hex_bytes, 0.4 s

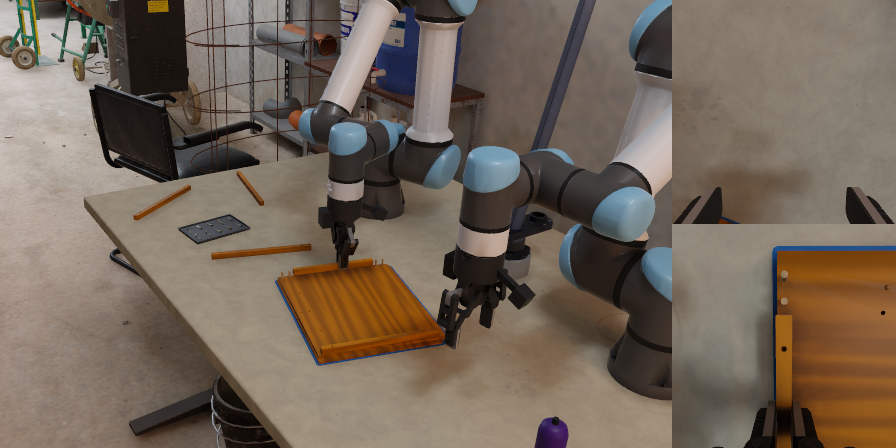R 43 744 1412, 0 100 0, 31 0 -95, 9. L 238 637 977, 0 100 0, -73 0 -69, 84. Camera 1547, 2 43 90, 100 -4 0

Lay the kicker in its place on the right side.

8097FA84B800800800FFF801800800800800800057
